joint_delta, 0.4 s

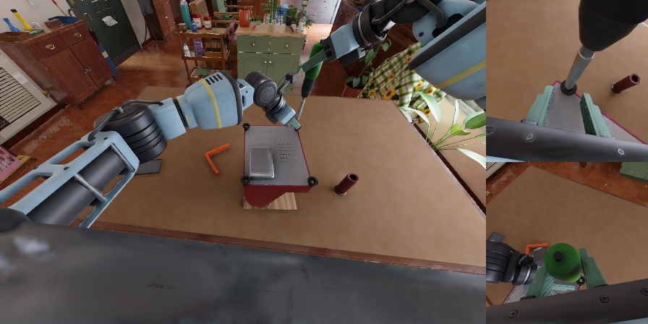R joints 109 34 -64 82 -96 69 1, 656 -128 415, 49 51 -71, 72 -70 0, 37. L joints 100 5 -81 63 80 -48 -4, 638 -118 234, 34 -61 -72, -87 -50 1, 42. Torso joints 456. Base. Camera 158 8 604, 60 6 -79, 11 -99 0

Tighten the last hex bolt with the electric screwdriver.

R483514496514489486507490 L501486484475515515487500 T501 B500500500
